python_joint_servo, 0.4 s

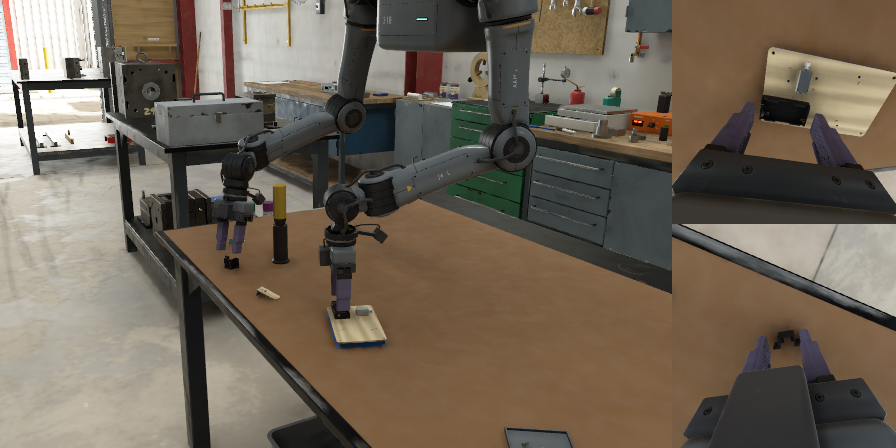R joints -2 12 1 79 -38 -58 5, 435 -264 59, 22 13 -97, 53 -85 0, 40. L joints -10 5 -20 88 -3 -77 3, 329 137 51, 0 0 -100, 36 93 0, 72. Torso joints 627. Base. Camera 944 1218 594, -47 -84 -29, -87 49 1
right.servo_j([-0.033, 0.205, 0.011, 1.372, -0.657, -1.004, 0.082])
right.gripper.move(0.040)
left.servo_j([-0.179, 0.083, -0.358, 1.539, -0.059, -1.342, 0.054])
left.gripper.move(0.072)
torso.move(0.627)
base.move(0.000, 0.000, 0.000)

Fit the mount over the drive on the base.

right.servo_j([0.000, 0.214, -0.039, 1.278, -0.584, -0.941, 0.045])
left.servo_j([-0.199, 0.084, -0.350, 1.635, -0.064, -1.422, 0.052])
